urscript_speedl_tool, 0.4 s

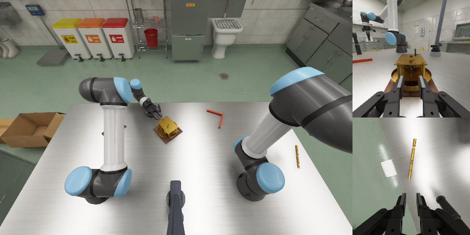R 793 679 396, 0 100 0, -97 0 25, 22. L -134 792 604, 65 4 -76, -76 1 -65, 30. Camera 856, 0 80 60, 100 0 0

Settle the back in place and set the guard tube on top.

speedl(in_tool([0.078, -0.020, 0.164, 0.00, 0.00, 0.31]), a=5) # right
rq_move(189) # right
speedl(in_tool([0.000, 0.000, 0.000, 0.00, 0.00, 0.00]), a=5) # left
rq_move(165) # left
